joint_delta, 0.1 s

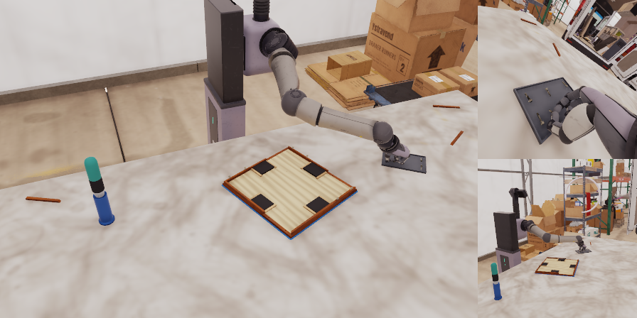R joints 126 115 56 69 -73 -58 -31, 316 -608 11, 7 24 -97, 97 -26 1, 0, tips 15 34 90, 16 45 91, 6 38 53, -8 36 47. Torso joints 666. Base. Camera -574 -1512 914, 26 75 -61, 94 -33 0

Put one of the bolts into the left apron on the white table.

R463512531581459523582500t501503498i500498499m500500501r500500501 B500500500
